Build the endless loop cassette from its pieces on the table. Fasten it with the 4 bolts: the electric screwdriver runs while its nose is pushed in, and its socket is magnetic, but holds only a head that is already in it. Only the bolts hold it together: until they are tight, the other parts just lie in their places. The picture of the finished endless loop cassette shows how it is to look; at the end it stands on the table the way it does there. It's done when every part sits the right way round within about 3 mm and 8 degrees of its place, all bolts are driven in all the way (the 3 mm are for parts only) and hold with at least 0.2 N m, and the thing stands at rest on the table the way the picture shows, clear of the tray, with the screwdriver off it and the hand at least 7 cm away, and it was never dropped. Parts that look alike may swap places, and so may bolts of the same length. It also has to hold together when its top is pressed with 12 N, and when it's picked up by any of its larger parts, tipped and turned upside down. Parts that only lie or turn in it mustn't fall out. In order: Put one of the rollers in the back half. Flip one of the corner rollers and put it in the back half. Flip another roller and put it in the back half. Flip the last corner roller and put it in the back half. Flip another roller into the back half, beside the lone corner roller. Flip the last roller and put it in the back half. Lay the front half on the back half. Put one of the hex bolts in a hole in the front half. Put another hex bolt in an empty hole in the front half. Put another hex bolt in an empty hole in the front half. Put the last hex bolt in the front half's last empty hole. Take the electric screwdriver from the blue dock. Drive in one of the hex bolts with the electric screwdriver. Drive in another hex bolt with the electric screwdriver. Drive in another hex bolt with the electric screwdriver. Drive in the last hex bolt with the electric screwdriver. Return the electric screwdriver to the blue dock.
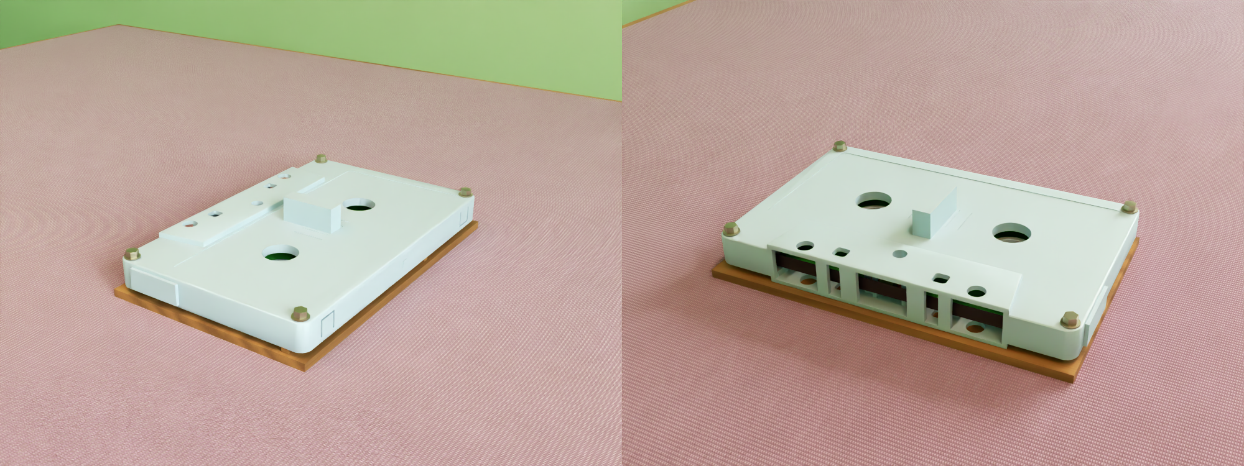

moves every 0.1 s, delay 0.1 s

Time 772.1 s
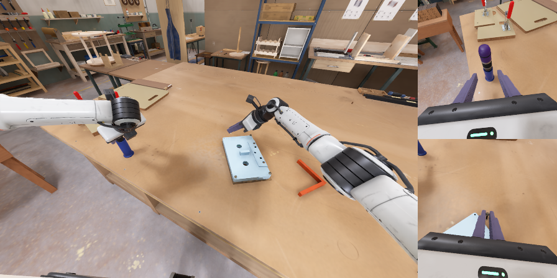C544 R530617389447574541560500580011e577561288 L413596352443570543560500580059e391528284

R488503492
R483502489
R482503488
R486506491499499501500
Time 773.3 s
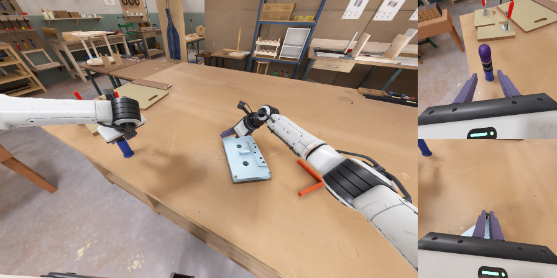C544 R521621384446574540560501580011e580567285 L413596352443570543560500580059e391528284

R501501498508500511500
R501501498509500513500
R501500498509500513500
R501500498509500513500
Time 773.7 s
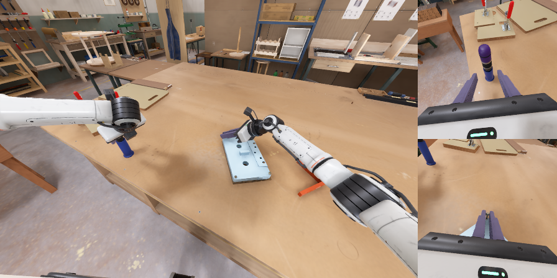C544 R521621383435558549560500580011e587578277 L413596352443570543560500580059e391528284

R502500498510500513500
R502500498510500512500
R502500499508500510500
hold
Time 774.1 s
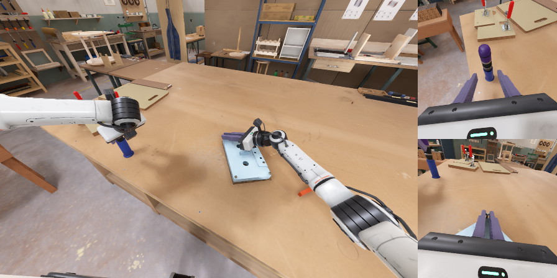C544 R522621383427540555560500580011e587585272 L413596352443570543560500580059e391528284

R501500500501500502500
hold
R500500500500500500500
R500500500
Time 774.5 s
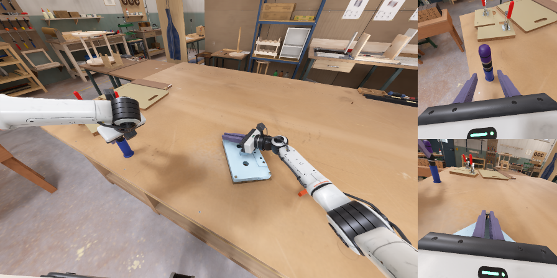C544 R522621383425533557560501580011e585587271 L413596352443570543560500580059e391528284

hold
hold
hold
hold
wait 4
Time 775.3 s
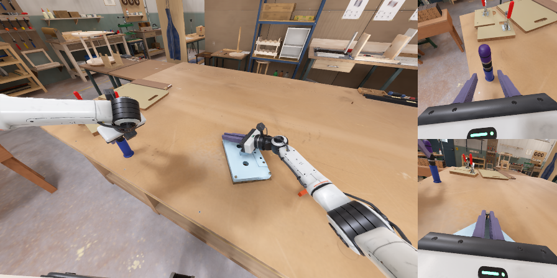C544 R522621383425534557560500580011e585587271 L413596352443570543560500580059e391528284

hold
hold
hold
hold
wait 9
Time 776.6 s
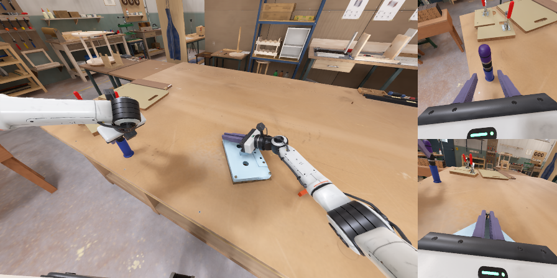C544 R522621383425534557560500580011e585587271 L413596352443570543560500580059e391528284

hold
hold
hold
hold
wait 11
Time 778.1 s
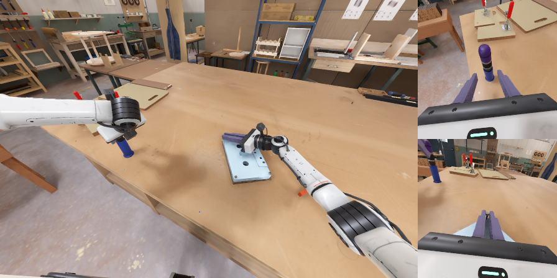C544 R522621383425534557560500580011e585587271 L413596352443570543560500580059e391528284

hold
hold
hold
hold
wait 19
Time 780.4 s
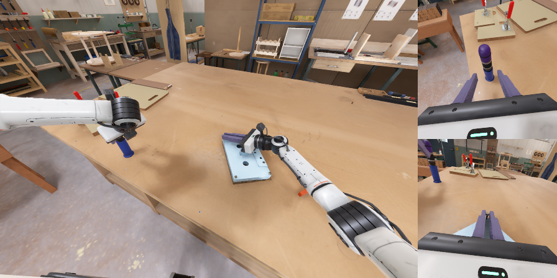C544 R522621383425534557560500580011e585587271 L413596352443570543560500580059e391528284

hold
hold
hold
hold
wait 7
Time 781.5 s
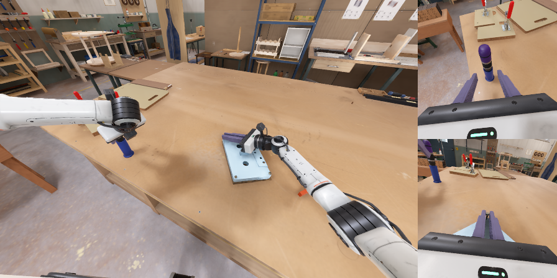C544 R522621383425534557560500580011e585587271 L413596352443570543560500580059e391528284

hold
hold
hold
hold
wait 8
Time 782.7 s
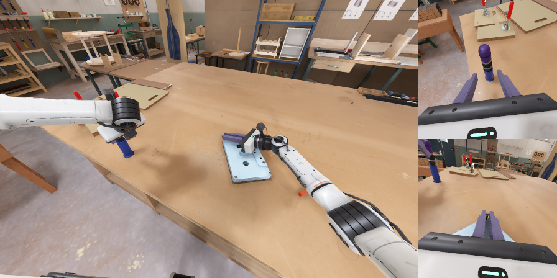C544 R522621383425534557560500580011e585587271 L413596352443570543560500580059e391528284

hold
hold
hold
hold
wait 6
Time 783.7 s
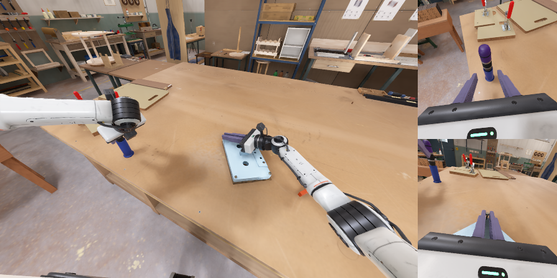C544 R522621383425534557560500580011e585587271 L413596352443570543560500580059e391528284

hold
hold
hold
hold
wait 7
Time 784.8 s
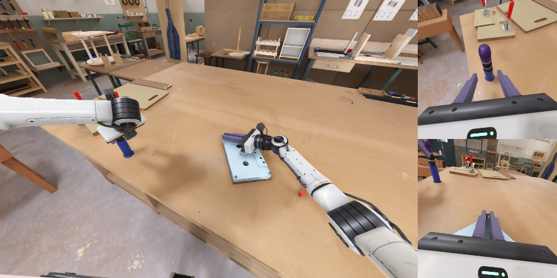C544 R522621383425534557560500580011e585587271 L413596352443570543560500580059e391528284

hold
hold
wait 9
L499500501500500500503
L495500505
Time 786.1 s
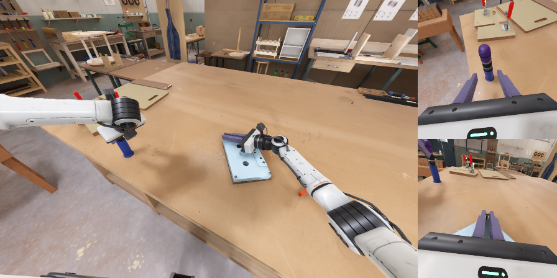C544 R522621383425534557560500580011e585587271 L413596352443570543560500580059e391528284

L489501510500500500494
L482501516
L478500519500500500486
L478499517
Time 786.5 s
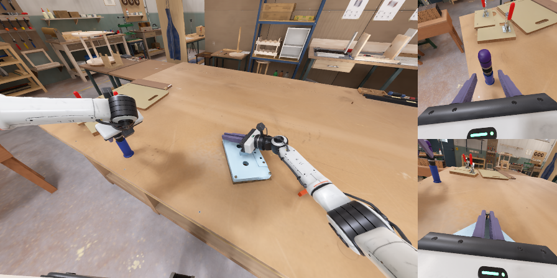C544 R522621383425534557560500580011e585587271 L407596357443570543560500580049e389528283

L481499514500500500497
L486500511
L491500507
L496500503
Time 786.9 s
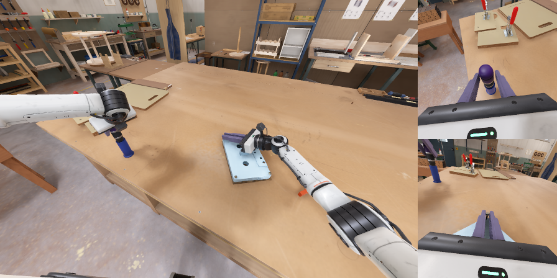C544 R522621383425534557560500580011e585587271 L400596362443570542560501580046e388529282

hold
hold
L500500500501500500460
L500500500501500500460
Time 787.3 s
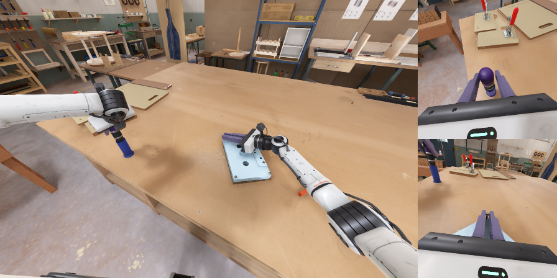C544 R522621383425534557560500580011e585587271 L399596363443570543560500580046e388529281

L500500500500500500460
hold
L500500500500500500460
L500500500500500500490
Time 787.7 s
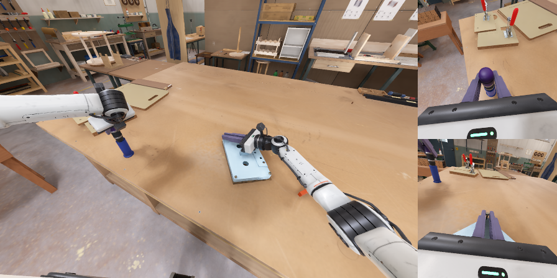C544 R522621383425534557560500580011e585587271 L399596363443570543560500580034e388529281

L500496500500500500490
L500488500500500500490
L501475500
L502461500
L502453500e500482495
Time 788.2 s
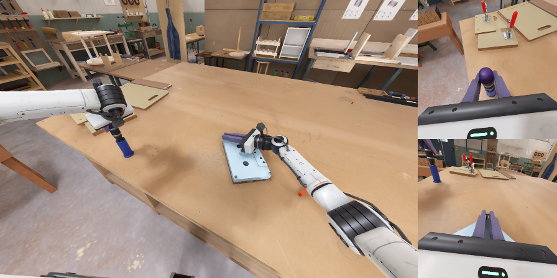C544 R522621382425534557560500580011e585587271 L399591363443570543560500580034e388527281

L500452500
L500458500
L500470500
L500482500
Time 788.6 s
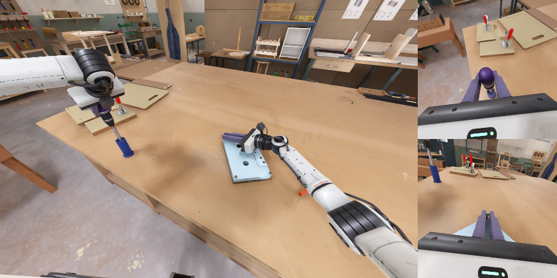C544 R522621383425534557560500580011e586587271 L400572363443570543560500580034e388520278

L500492500
hold
hold
hold
hold
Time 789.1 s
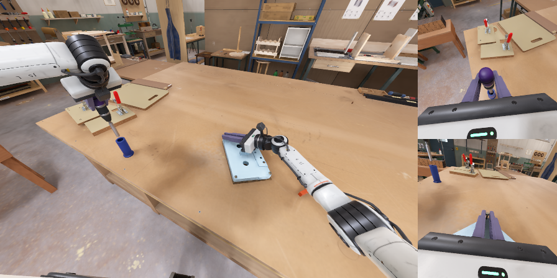C544 R522621383425534557560500580011e586587271 L400567363443570543560500580034e388519278

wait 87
R500500500500500500514
R500500500500500500508
hold
hold
hold
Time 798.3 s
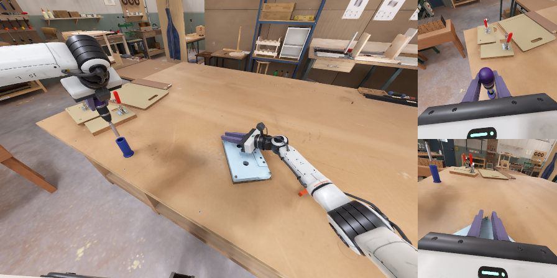C544 R522621383425534557560500580025e586587271 L400567363443570543560500580034e388519278

hold
R501497499 L503499499
R502490498500499499500 L511499497500502500500
R507484493500496498497 L523499493500505501500
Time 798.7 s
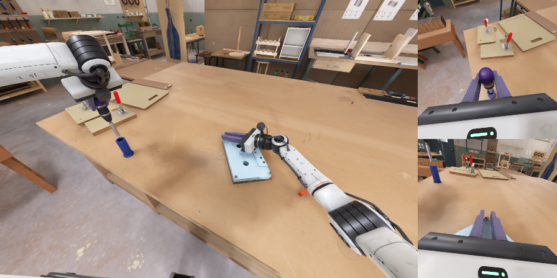C544 R523619382425534556560500580019e587587271 L402568363443570543561500579034e388519278

R518480482500491497507 L536499490501509501500
R528483471500486496496 L545499488501511501500
R534488465500484496500 L549499487501511501500e511491508
R536493462500484496493 L550499488501511501500
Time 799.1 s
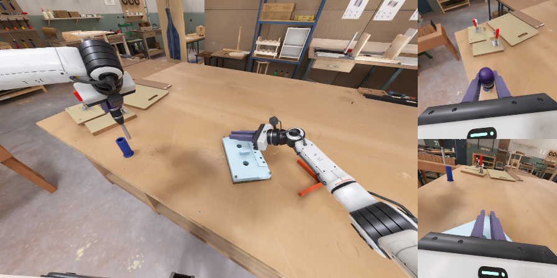C544 R532613374419538545548497588016e595584269 L417568359449569552571500571034e390518280

R538496460499484497500 L551499487501512501500
R539500460498485498490 L552501485500512500500
R538502461498486499500 L552502485500512500500
R531506463498488500490 L552503486500512500500
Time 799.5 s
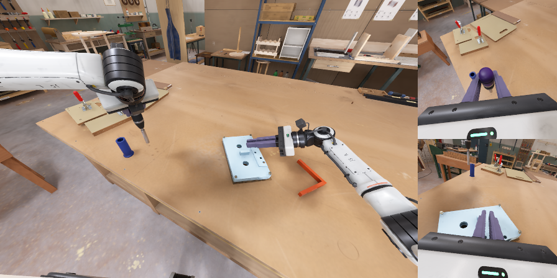C544 R549612357413543526527497596001e606580264 L440568353458567561582500557034e397515285

R513513469498489501500 L553503486500512500500e527492514
R497517478498491501500 L553503485500512500500
R489514489 L553504484501512500500
R489508497499498500500 L552505484500512500500
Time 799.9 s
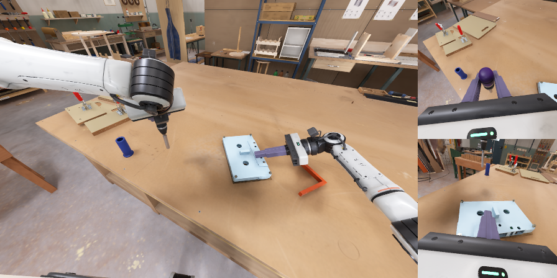C544 R552617345410542513514499599000e609581262 L466569346471567569592500539034e412511294

L552506485500513500500
L552506486500513500500
R500500500 L552507485500512500500
L552508485499512500500
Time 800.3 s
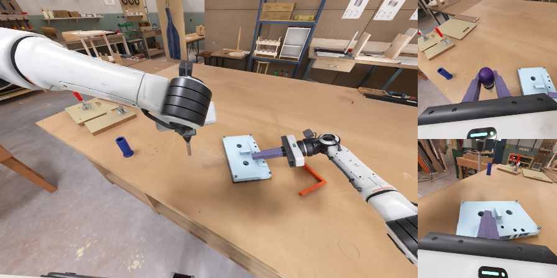C544 R551618345410542512513500599000e608581263 L489572340484567573598501521034e427511299

L551508485499512500500
L551508485499512499500
L551510484499512499500
L551510484500512499500
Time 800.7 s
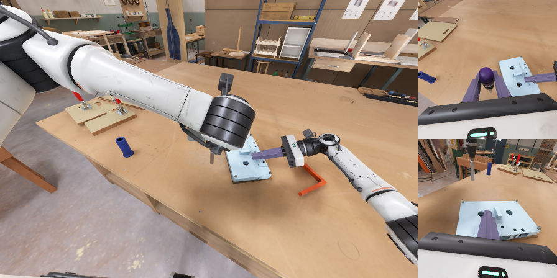C544 R550618345410543512513500599000e608581263 L512577334497568573600501503034e443512302

L548510485500511499500
L541509487499510500500
L528505492499507500500
L515502495499504499500
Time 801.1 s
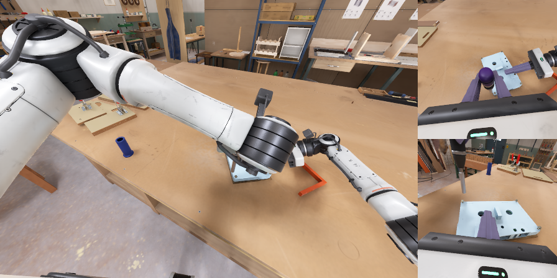C544 R550618345410542512513500599000e608581263 L530581329507568573599501490034e455515302

L506500498
hold
hold
hold
hold
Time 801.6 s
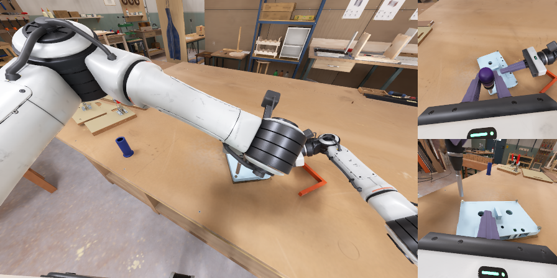C544 R550618345410542512513500599000e608581263 L531581328509569572599500488034e456515302

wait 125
R500501500 L500501499
R500503500 L499503499
R499504500 L499504499
R499505500 L499504499
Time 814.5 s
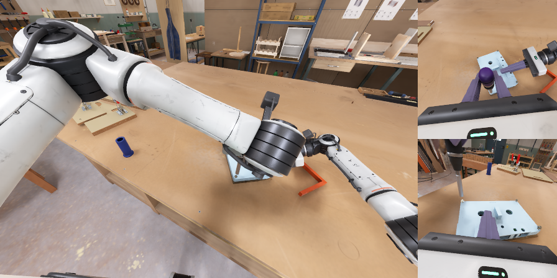C544 R551619345410542512513500599000e607581263 L531582328509569572599500488034e456516302

R500505500 L500504499501500500500
R500505500 L500504499
R499504500 L500505500
R499505500 L499505500
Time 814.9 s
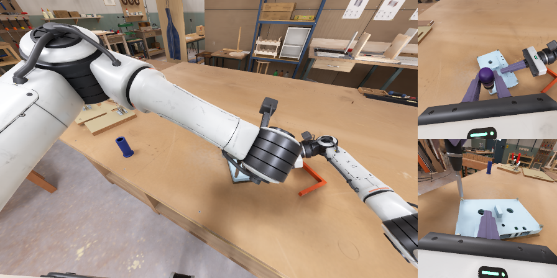C544 R550621345410542512513500599000e606582263 L531584328509568573599500488034e456517302

R500505500 L499505500
R501504500 L500505500
R501505500 L500505499
L499505499
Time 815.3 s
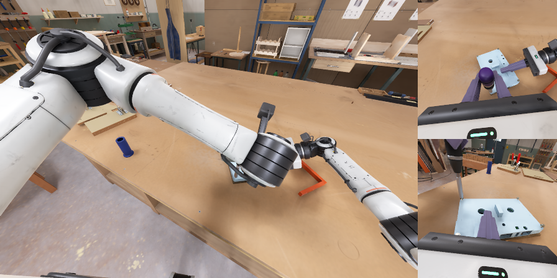C544 R550622346410542512513500599000e606582264 L531587328509568573599500488034e457518303

L499504499
L499506498
R501505499 L499508498
L499509499
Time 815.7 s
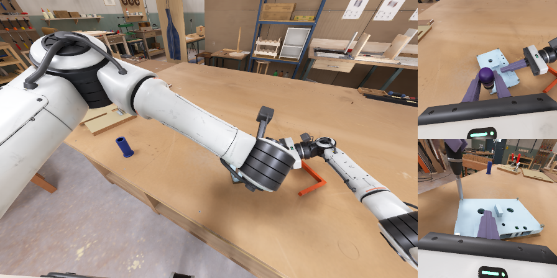C544 R550622346410541512513500599000e606582264 L531588328509567573599499488034e457519303

L499509499
L499509499
hold
L500510499
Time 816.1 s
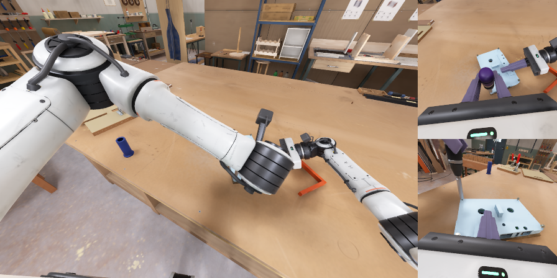C544 R550622346410541512513500599000e606582264 L530588328509567574599499489034e457519303

hold
hold
hold
hold
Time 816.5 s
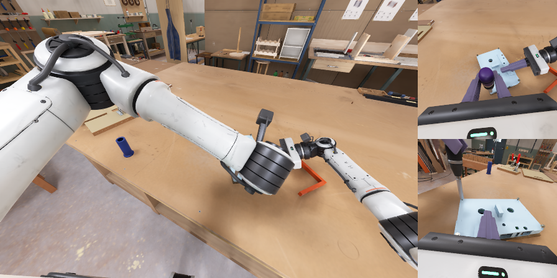C544 R550622346410541512513500599000e606582264 L531589328509567574599499489034e458519303

L499510499
hold
L499510500
hold
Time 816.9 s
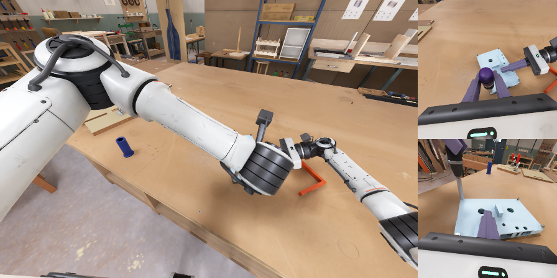C544 R550622346410541512513500599000e606582264 L531589328509567574599499489034e458519303

L500510499
L500510499
hold
L499511499
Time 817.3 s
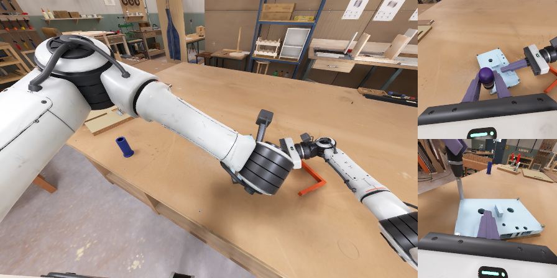C544 R550622346410541512513500599000e606582264 L531589328509567574599500489034e458519303

hold
hold
hold
L499511500
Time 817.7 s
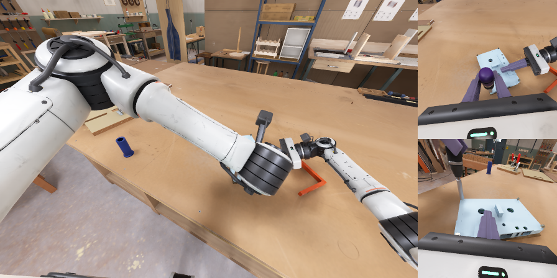C544 R550622346410541512513500599000e606582264 L531589328509567574599499489034e458520303

hold
hold
L500511499
L500512499
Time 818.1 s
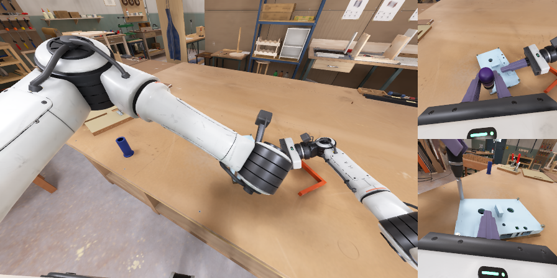C544 R550622346410542512513500599000e606582264 L531589328509567574599499489034e458520303

hold
hold
hold
hold
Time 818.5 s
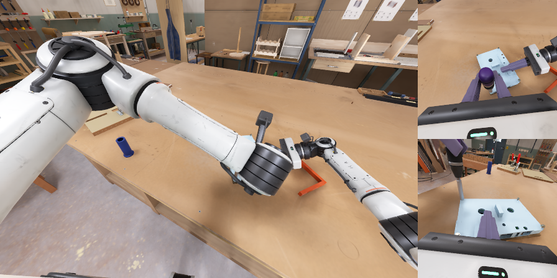C544 R550622346410542512513500599000e606582264 L531589328509567574599500489034e458520303

hold
hold
hold
hold
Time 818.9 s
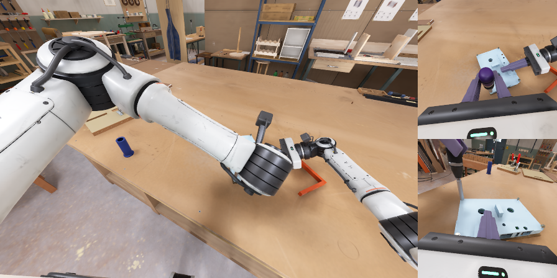C544 R550622346410542512513500599000e606582264 L531590328509567574599500489034e458520303

hold
hold
L499510499
hold
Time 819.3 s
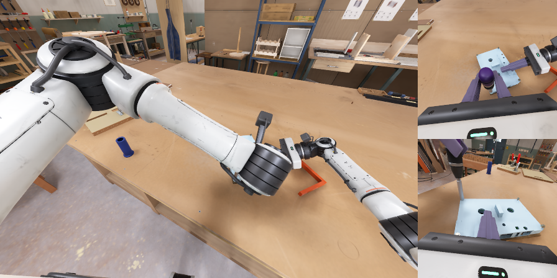C544 R550622346410542512513500599000e606582264 L531590328509567574599499489034e458520303

hold
hold
hold
hold
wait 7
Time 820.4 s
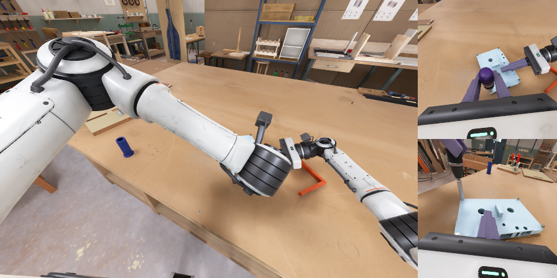C544 R550622346410542512513500599000e606582264 L531590328509567574599499489034e458520303

hold
hold
hold
hold
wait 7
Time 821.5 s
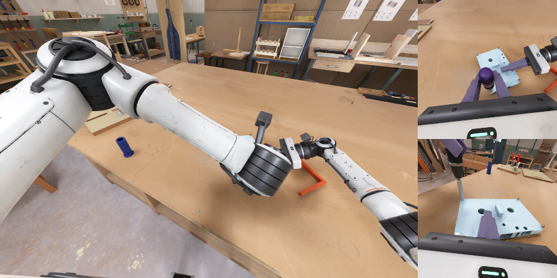C544 R550622346410542512513500599000e606582264 L531590328509567574599499489034e458520303

hold
hold
hold
hold
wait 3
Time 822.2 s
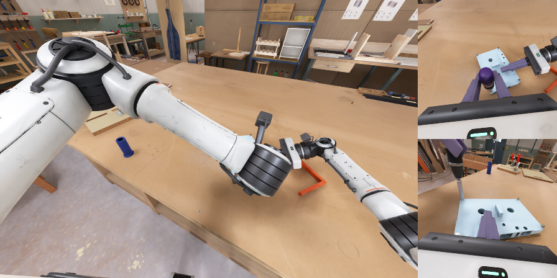C544 R550622346410542512513500599000e606582264 L531590328509567574599499489034e458520303

hold
hold
hold
hold
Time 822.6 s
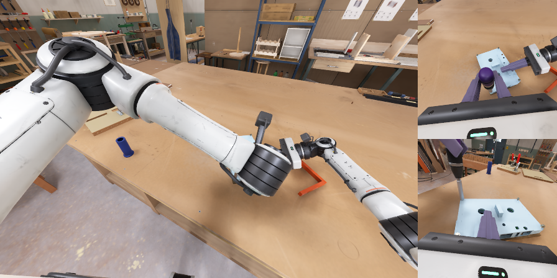C544 R550622346410542512513500599000e606582264 L531590328509567574599499489034e458520303

hold
hold
hold
hold
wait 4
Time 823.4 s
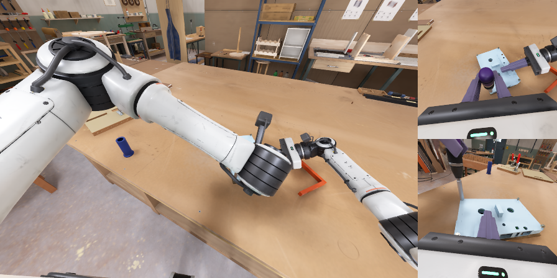C544 R550622346410542512513500599000e606582264 L531590328509567574599499489034e458520303

hold
hold
hold
hold
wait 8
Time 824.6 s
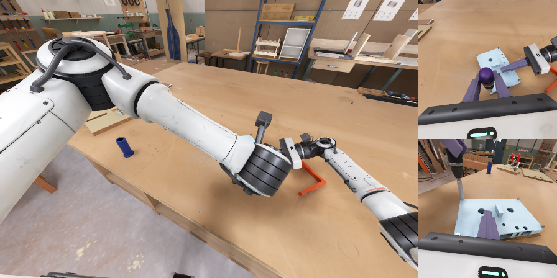C544 R550622346410542512513500599000e606582264 L531590328509567574599499489034e458520303

L499506499
L499499499
L503489499497502501500
L511480499497506501500
L520474499497510501500
